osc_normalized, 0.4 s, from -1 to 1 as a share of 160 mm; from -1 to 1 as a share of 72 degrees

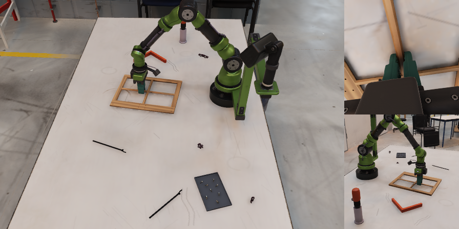R 422 -20 13, 1 0 -100, -15 -99 0, 12. Camera 219 1229 1043, 3 -72 -69, -100 -4 -1

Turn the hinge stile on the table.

[-0.050, -0.012, 0.002, -0.001, -0.002, -0.177, 1.00]
